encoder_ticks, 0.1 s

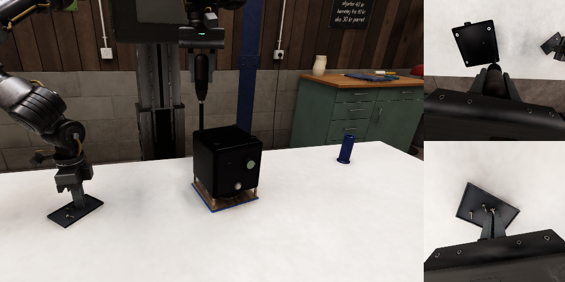R joints 47 49 -91 98 -57 -31 51, 365 -341 15, 0 0 -100, -98 19 0, 3. L joints 107 0 -104 114 -70 9 2, 399 5 344, 1 0 -100, -37 -93 0, 35. Torso joints 876. Base. Camera 1010 -241 447, -83 38 -40, 41 91 2
2577,2607,1012,3162,1402,1691,2624,3,3260,2043,860,3342,1248,2151,2069,35,876,0,0,2048

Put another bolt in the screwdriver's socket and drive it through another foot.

2578,2606,1012,3161,1401,1693,2624,0,3255,2044,855,3341,1250,2144,2067,0,876,0,0,2048
